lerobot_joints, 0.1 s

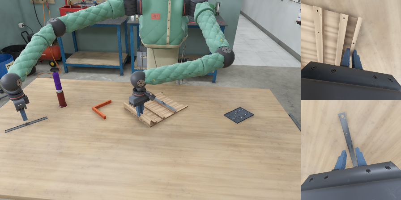R joints 76 53 -92 54 -89 74 -131, 902 -687 53, -1 0 -100, -74 -67 1, 28. L joints 69 18 -86 85 69 -85 -65, 796 -78 46, 0 0 -100, 73 -68 0, 8. Torso joints 709. Base. Camera 1798 81 760, -85 -9 -53, -10 99 0
{"right_j1.pos": 75.8, "right_j2.pos": 53.1, "right_j3.pos": -92.2, "right_j4.pos": 54.0, "right_j5.pos": -89.0, "right_j6.pos": 73.9, "right_j7.pos": -131.3, "right_grip.pos": 26, "left_j1.pos": 68.7, "left_j2.pos": 17.8, "left_j3.pos": -85.7, "left_j4.pos": 85.3, "left_j5.pos": 69.2, "left_j6.pos": -85.4, "left_j7.pos": -65.3, "left_grip.pos": 7, "t1.pos": 709.2, "forward.pos": 0.0, "left.pos": 0.0, "turn_left.pos": 0.0}

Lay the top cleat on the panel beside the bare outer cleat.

{"right_j1.pos": 75.6, "right_j2.pos": 53.0, "right_j3.pos": -92.2, "right_j4.pos": 53.8, "right_j5.pos": -89.1, "right_j6.pos": 73.6, "right_j7.pos": -131.3, "right_grip.pos": 26, "left_j1.pos": 68.7, "left_j2.pos": 17.8, "left_j3.pos": -85.8, "left_j4.pos": 85.3, "left_j5.pos": 69.2, "left_j6.pos": -85.4, "left_j7.pos": -65.3, "left_grip.pos": 0, "t1.pos": 709.2, "forward.pos": 0.0, "left.pos": 0.0, "turn_left.pos": 0.0}
